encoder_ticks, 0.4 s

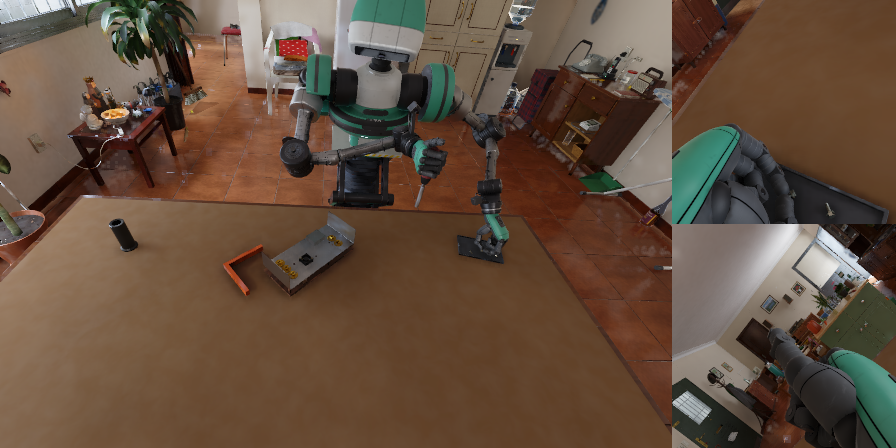R joints 68 13 -79 117 150 77 -18, 479 165 1130, 55 83 9, 82 -56 12, 0, tips 65 95 80, 21 36 68, 5 32 57, -12 29 53, -27 35 66. L joints -15 60 4 118 28 -57 73, 452 385 771, 13 -22 -97, -80 -60 3, 0, tips 18 -38 106, 19 -52 107, 7 -43 69, -10 -41 62, -21 -40 56. Torso joints 229. Base. Camera 1157 -175 1515, -74 5 -68, 1 100 7
2822,2192,1154,3382,3753,2928,1846,0,65,95,80,21,36,68,5,32,57,-12,29,53,-27,35,66,1880,2732,2092,3385,2367,1398,2877,0,18,-38,106,19,-52,107,7,-43,69,-10,-41,62,-21,-40,56,229,0,0,2048

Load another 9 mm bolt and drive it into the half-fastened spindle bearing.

2823,2192,1155,3383,3757,2929,1843,0,64,95,80,22,37,64,5,35,57,-12,31,50,-27,36,63,1880,2734,2095,3388,2369,1394,2876,0,18,-39,105,19,-51,106,7,-43,70,-10,-41,63,-21,-39,57,229,0,0,2048
